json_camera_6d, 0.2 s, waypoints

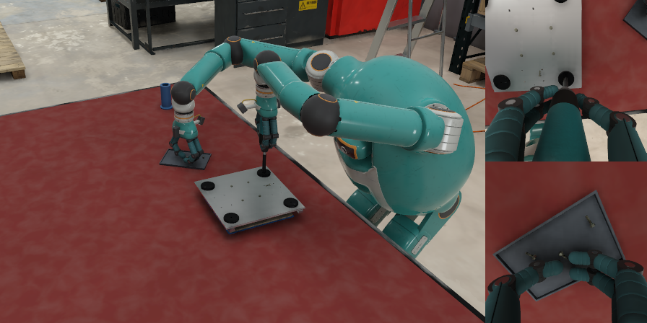R -182 -5 1753, -2 86 52, 79 33 -52, 7, tips 0 -12 129, 12 11 131, -12 11 131. L 63 -59 1571, -1 86 51, -32 -49 81, 22, tips 0 20 145, 12 -18 146, -12 -20 146. Base. Camera 913, 2 -86 -52
{"right": {"position": [-0.182, -0.005, 1.753], "rotation": [0.614, -0.398, 0.682, 0.789, 0.332, -0.517], "gripper": 0.007, "thumb": [0.000, -0.012, 0.129], "index": [0.012, 0.011, 0.131], "middle": [-0.012, 0.011, 0.131]}, "left": {"position": [0.063, -0.059, 1.571], "rotation": [-0.948, 0.151, -0.280, -0.317, -0.489, 0.813], "gripper": 0.022, "thumb": [0.000, 0.020, 0.145], "index": [0.012, -0.018, 0.146], "middle": [-0.012, -0.020, 0.146]}, "base": [0.000, 0.000, 0.000]}

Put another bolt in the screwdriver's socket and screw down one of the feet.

{"right": {"position": [-0.183, -0.001, 1.756], "rotation": [0.614, -0.397, 0.682, 0.789, 0.331, -0.518], "gripper": 0.006, "thumb": [0.000, -0.013, 0.129], "index": [0.012, 0.011, 0.131], "middle": [-0.012, 0.010, 0.131]}, "left": {"position": [0.063, -0.056, 1.573], "rotation": [-0.949, 0.153, -0.277, -0.316, -0.490, 0.812], "gripper": 0.007, "thumb": [0.000, -0.013, 0.127], "index": [0.012, 0.005, 0.135], "middle": [-0.012, 0.007, 0.134]}, "base": [0.000, 0.000, 0.000]}
